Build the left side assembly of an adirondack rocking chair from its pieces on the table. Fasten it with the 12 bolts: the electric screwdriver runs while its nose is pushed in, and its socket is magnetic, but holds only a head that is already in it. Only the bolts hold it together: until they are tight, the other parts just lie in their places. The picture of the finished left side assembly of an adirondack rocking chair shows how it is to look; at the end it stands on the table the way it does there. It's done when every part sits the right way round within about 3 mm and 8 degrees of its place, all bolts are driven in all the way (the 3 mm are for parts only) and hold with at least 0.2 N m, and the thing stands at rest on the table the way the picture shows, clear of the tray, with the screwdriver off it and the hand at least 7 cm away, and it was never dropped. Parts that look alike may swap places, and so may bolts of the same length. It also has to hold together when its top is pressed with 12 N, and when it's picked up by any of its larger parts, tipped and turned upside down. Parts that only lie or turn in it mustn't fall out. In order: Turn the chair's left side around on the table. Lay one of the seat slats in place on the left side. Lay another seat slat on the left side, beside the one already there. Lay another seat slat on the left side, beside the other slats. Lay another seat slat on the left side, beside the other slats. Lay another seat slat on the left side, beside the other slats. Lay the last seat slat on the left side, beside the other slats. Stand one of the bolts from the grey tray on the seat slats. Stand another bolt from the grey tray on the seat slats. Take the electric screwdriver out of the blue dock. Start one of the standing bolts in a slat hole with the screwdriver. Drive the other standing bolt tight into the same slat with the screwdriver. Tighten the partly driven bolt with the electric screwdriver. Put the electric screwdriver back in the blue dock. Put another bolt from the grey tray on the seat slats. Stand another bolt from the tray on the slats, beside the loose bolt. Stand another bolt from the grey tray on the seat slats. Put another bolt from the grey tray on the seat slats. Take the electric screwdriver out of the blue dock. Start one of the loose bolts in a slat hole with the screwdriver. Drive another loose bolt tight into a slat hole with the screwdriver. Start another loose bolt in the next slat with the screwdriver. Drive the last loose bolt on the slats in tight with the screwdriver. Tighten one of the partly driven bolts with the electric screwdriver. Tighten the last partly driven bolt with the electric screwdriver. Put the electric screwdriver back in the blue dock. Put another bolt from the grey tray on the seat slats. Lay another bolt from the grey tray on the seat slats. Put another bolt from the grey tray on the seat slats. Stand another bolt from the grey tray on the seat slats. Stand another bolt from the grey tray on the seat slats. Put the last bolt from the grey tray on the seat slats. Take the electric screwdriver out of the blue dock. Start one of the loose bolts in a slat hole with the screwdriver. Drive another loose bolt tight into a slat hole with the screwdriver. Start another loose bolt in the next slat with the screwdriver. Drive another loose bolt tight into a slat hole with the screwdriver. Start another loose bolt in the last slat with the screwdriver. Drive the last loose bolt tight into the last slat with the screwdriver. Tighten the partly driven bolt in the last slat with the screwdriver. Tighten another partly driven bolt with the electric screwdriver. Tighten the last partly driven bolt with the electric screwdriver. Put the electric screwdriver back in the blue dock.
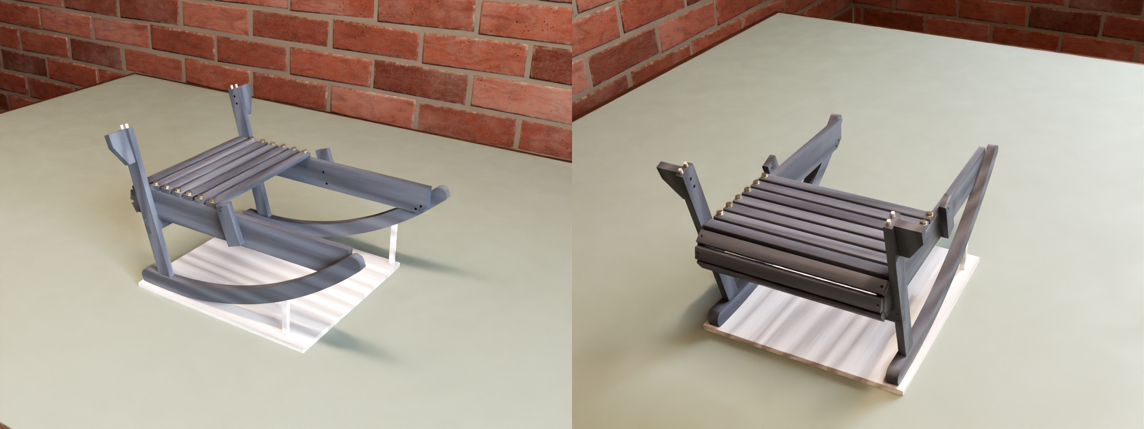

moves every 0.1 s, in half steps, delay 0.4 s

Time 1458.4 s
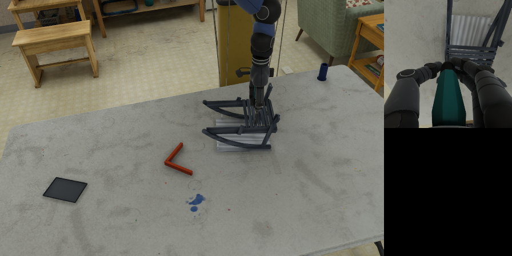C542 R548699505499600498502502600018t500477676i515515677m485519677e482560576

hold
R502496504
R502498504
hold
